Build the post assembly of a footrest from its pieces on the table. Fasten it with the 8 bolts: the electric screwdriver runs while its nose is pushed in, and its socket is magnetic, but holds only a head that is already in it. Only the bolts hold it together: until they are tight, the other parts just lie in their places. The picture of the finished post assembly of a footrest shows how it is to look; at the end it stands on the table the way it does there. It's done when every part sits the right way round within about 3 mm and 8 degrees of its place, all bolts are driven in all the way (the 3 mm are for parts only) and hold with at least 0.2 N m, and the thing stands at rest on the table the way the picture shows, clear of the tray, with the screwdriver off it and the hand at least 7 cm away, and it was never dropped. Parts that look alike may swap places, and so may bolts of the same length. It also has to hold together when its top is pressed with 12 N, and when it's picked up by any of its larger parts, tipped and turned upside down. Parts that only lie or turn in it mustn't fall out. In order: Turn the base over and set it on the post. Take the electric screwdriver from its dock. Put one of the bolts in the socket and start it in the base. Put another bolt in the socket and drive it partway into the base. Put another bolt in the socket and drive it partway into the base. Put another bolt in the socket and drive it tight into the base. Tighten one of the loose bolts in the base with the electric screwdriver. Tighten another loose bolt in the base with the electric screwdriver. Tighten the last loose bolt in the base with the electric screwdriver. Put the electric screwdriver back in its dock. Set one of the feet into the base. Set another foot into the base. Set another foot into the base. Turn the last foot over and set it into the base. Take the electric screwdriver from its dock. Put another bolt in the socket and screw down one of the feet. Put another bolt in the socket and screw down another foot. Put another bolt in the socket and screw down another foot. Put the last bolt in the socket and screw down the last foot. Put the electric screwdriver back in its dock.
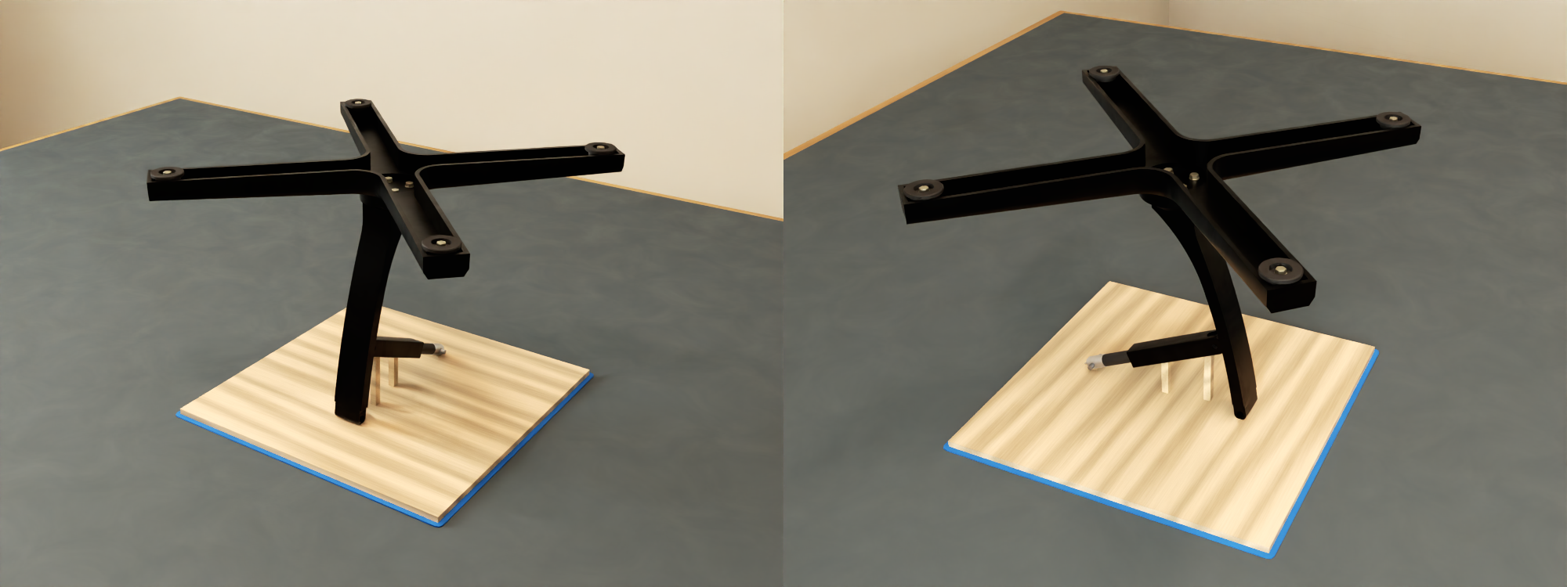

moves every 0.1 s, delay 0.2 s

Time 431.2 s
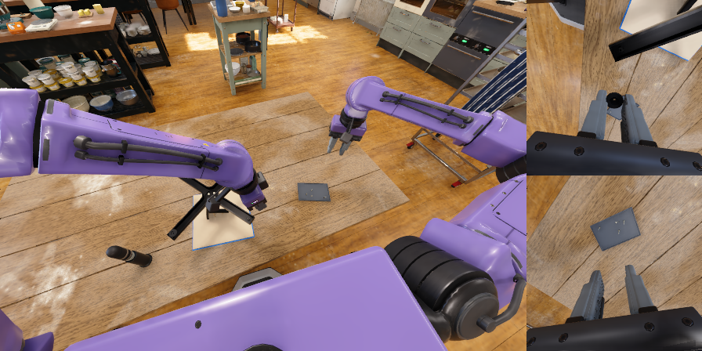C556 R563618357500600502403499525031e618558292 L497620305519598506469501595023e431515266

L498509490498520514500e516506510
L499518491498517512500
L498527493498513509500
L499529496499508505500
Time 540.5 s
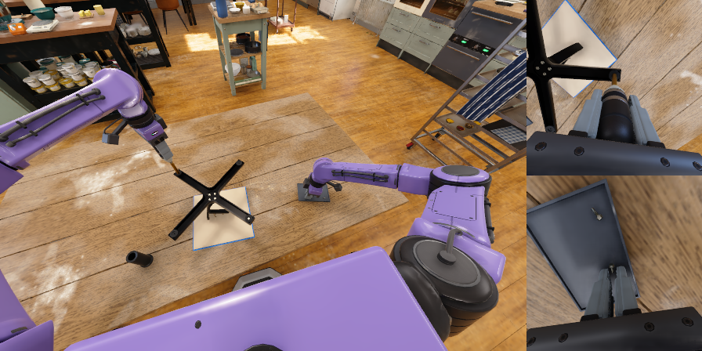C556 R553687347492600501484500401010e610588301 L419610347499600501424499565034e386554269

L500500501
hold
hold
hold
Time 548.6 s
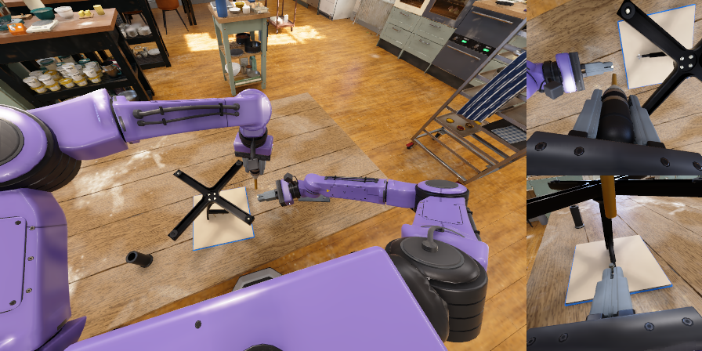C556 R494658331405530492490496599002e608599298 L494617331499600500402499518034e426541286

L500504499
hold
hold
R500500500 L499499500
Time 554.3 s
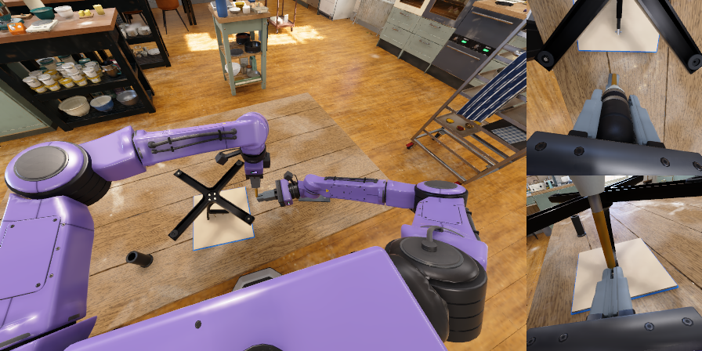C556 R494657331405529492491500600002e608599298 L493626330501600500497500600034e419559290

hold
hold
hold
hold
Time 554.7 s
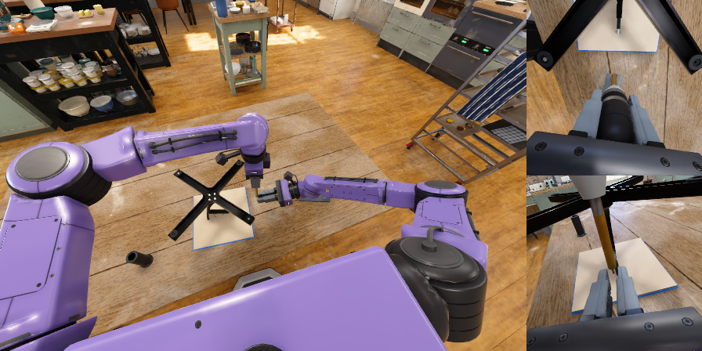C556 R494657331405529492491500600013e608599298 L493626330501600500497500600034e419559290

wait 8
L500497499
L500491499e499498499
L500480499
L500463500
L499448501e501474494
L498437504500497500500
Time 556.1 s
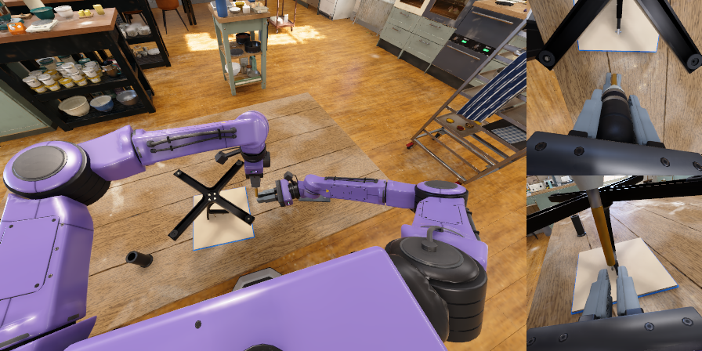C556 R494657331405529492491500600013e608599298 L493621329501600500497500600034e419557290

L495439507500493500500
L490455514500487500500e504477493
L486473521500482500500
L484488526500478500500
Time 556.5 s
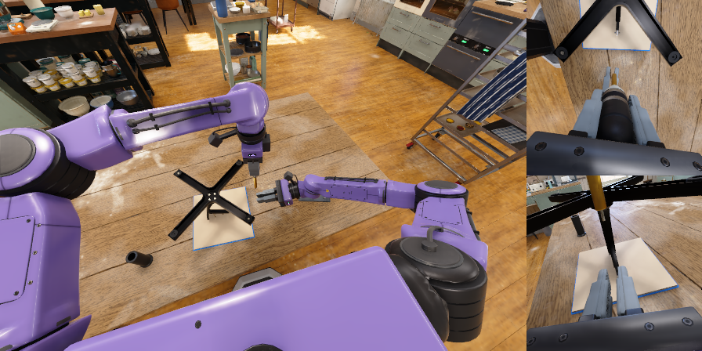C556 R494657331405529492491500600013e608599298 L492605331501600500492500600034e420547287

L484495529500476501500
L484499530500475501500
L484499529501475500500e506501503
L483499529501475500500
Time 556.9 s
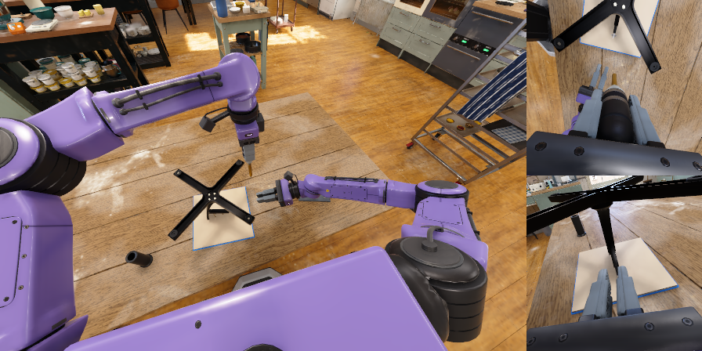C556 R494657331405529492491500600013e608599298 L487600339500600500469500595034e422545287

L482499529501476500500
R499500500 L481499528500476500500
L481499527500476500500
L483500524500479500500
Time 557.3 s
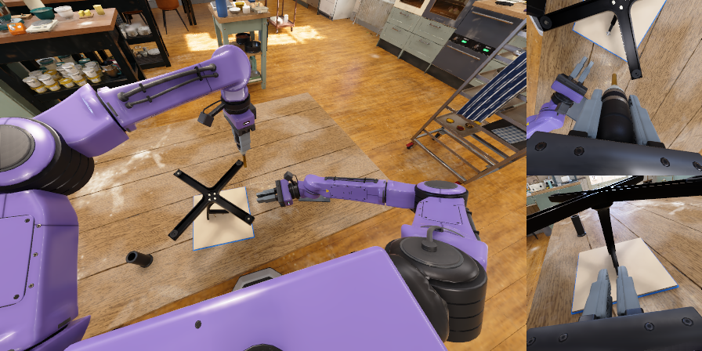C556 R494657331405529492491500600013e608599298 L481601350500600500441500581034e425546288

L486503519501482500500
L490506514501488500500
L494508509501492500500
hold
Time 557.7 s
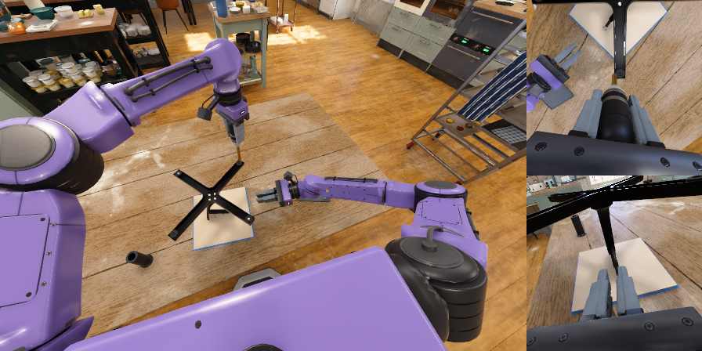C556 R494657331405529492491500600013e608599298 L477602357500600500426500567034e427547289

hold
L500500500
hold
hold
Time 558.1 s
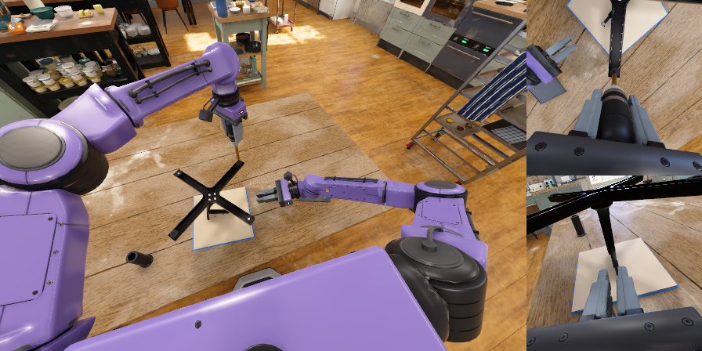C556 R494657331405529492491500600013e608599298 L476603358500600501423500564034e427548289

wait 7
L500500499
L500504499
L499506500e498507502
L499508500
L499506500
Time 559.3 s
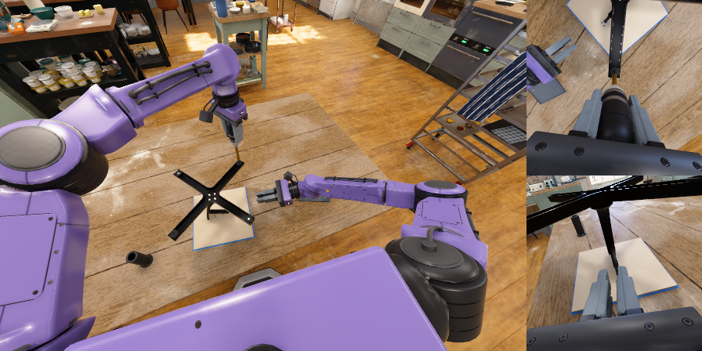C556 R494657331405529492491500600013e608599298 L476605358500600501423500564034e427548289

L500505500
L500503500
hold
hold
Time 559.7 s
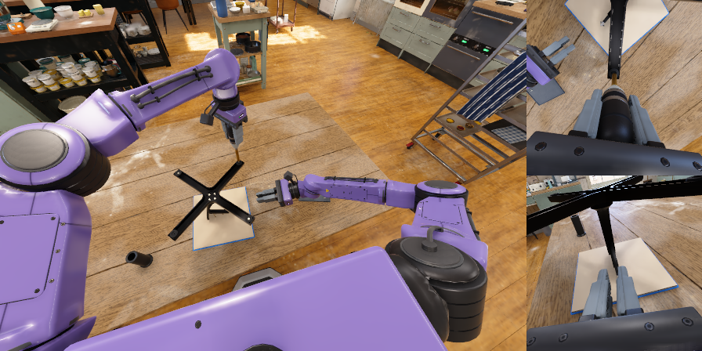C556 R494657331405529492491500600013e608599298 L476606358500600501423500564034e427550290

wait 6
L500500499
L500501499
L500502499
L500503499
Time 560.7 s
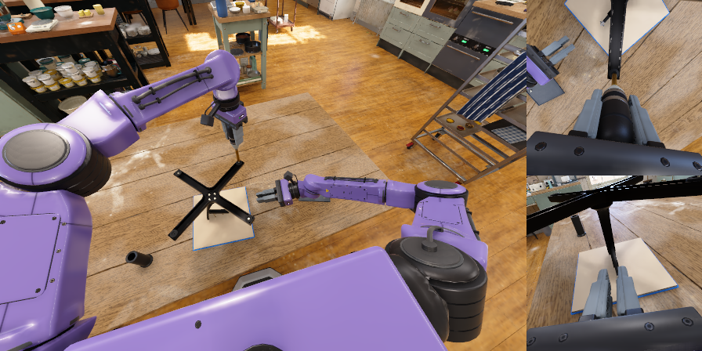C556 R494657331405529492491500600013e608599298 L476607358500600501423500564034e427550290

L500504499
L500504500
L499504500
L499503500
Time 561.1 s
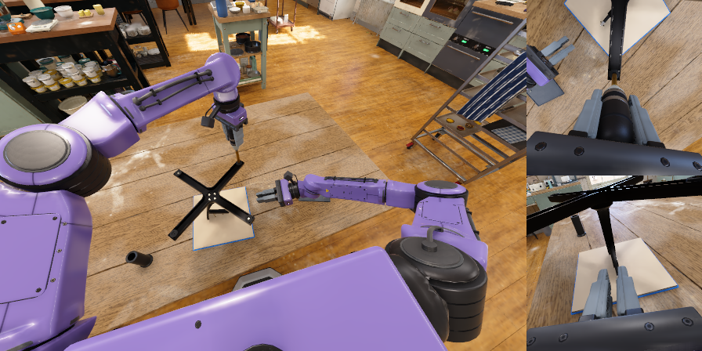C556 R494657331405529492491500600013e608599298 L476608358500600501423500564034e426550290

L500503499
L500505499
L500506500
L500499500
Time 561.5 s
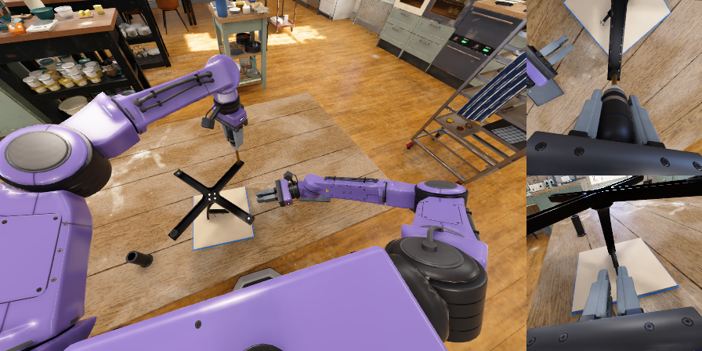C556 R494657331405529492491500600013e608599298 L476609359500600501423499564034e426550290

hold
hold
hold
hold
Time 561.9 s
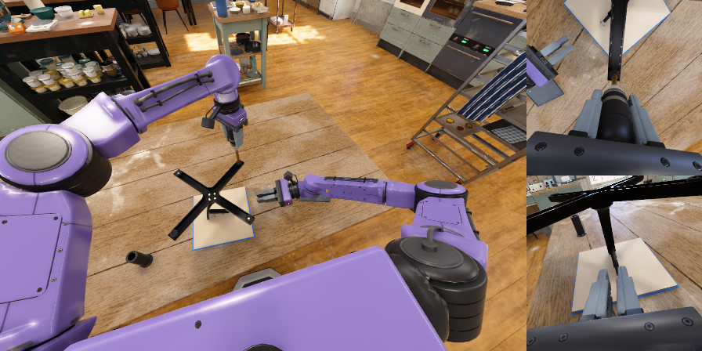C556 R494657331405529492491500600013e608599298 L476609358500600501423500564034e427550290

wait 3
L500501500
L500502500
L500503500
L500505500
L500505500
L500505500
hold
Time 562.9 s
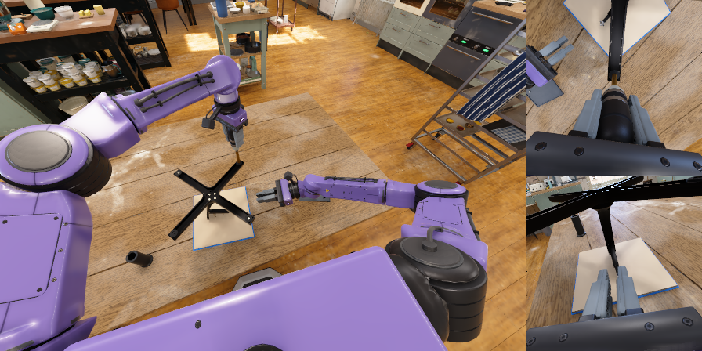C556 R494657331405529492491500600013e608599298 L476609358500600501423500564034e426550290

hold
hold
L500503501
L500504501
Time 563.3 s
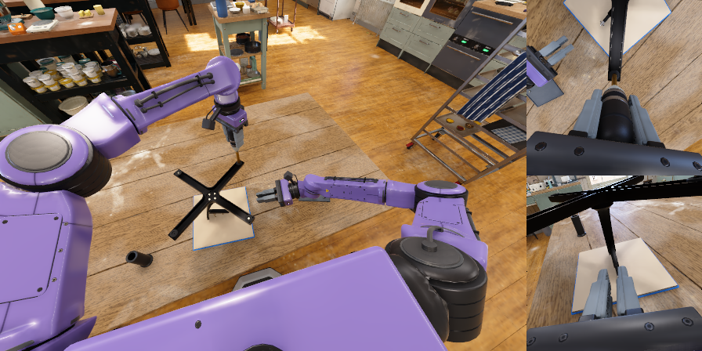C556 R494657331405529492491500600013e608599298 L476609358500600501423499564034e426550290

hold
L499504501
hold
L498503500
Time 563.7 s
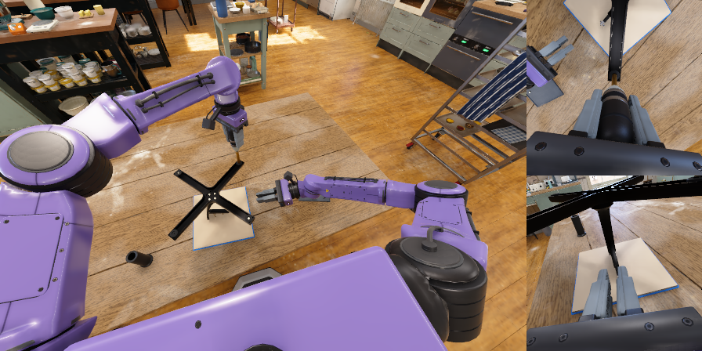C556 R494657331405529492491500600013e608599298 L476610359500600501423500564034e427551290

hold
L499503499
hold
hold
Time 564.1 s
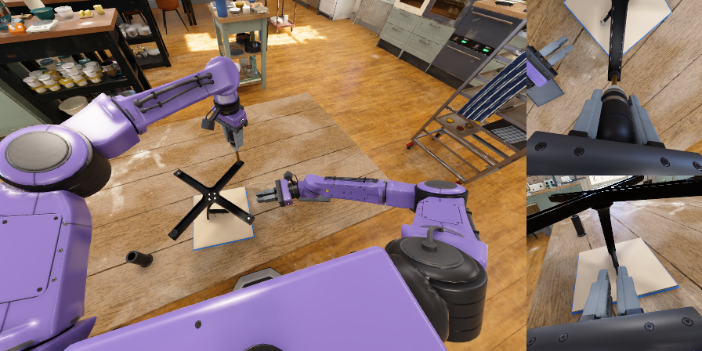C556 R494657331405529492491500600013e608599298 L476610358501600501423500564034e426551290

L500503500
hold
hold
L499503500
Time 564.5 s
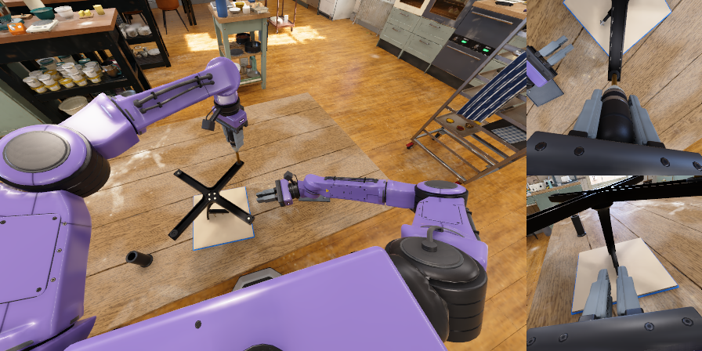C556 R494657331405529492491500600013e608599298 L476610358500600501423499564034e426550290

hold
hold
hold
hold
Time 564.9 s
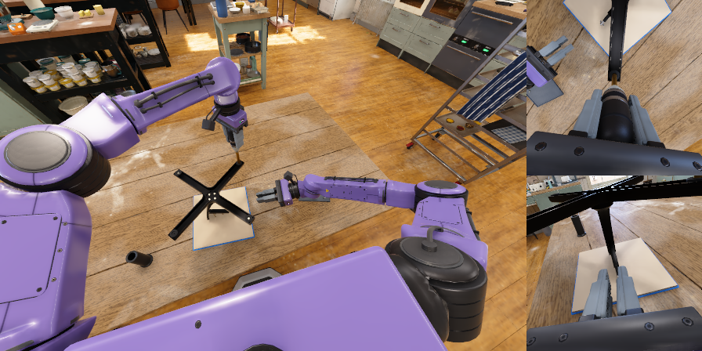C556 R494657331405529492491500600013e608599298 L476610358500600501423500564034e426550290

hold
hold
hold
hold
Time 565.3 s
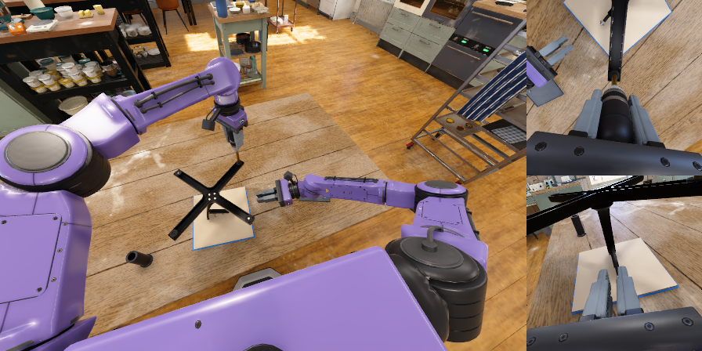C556 R494657331405529492491500600013e608599298 L476610358500600501423500564034e426550290

hold
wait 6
R501500500
R510499501500500499500 L499503501
R522499503500500496500 L499505501
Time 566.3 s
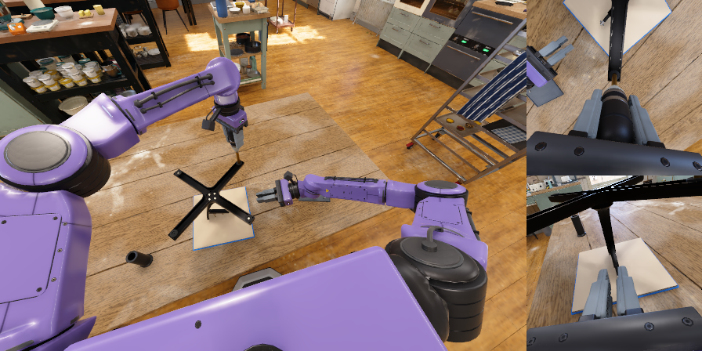C556 R494657331405529492491500600013e608599298 L476610358500600501423500564034e426550290

R530507505501500490500
R532517507502500484500 L500506500
R531526508503500479500
R530529509503499476500
